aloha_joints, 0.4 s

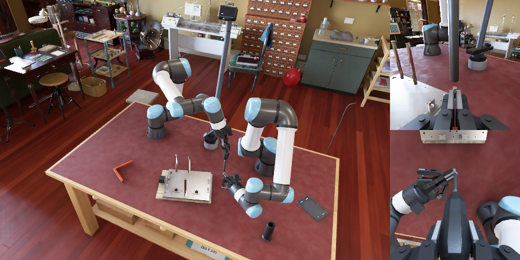R joints 49 18 76 104 73 -60, 344 211 334, -11 32 -94, -94 -34 -1, 32. L joints -16 23 117 57 57 4, 357 231 126, -64 -76 -12, -76 64 -1, 1. Camera 1371 488 1252, -72 -33 -61, -42 91 2
[-0.283, 0.403, 2.038, 0.998, 0.987, 0.074, 0.02, 0.847, 0.315, 1.319, 1.807, 1.270, -1.041, 0.37]

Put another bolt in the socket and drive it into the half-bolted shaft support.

[-0.283, 0.383, 2.032, 0.974, 0.987, 0.075, 0.00, 0.847, 0.315, 1.317, 1.805, 1.270, -1.041, 0.26]
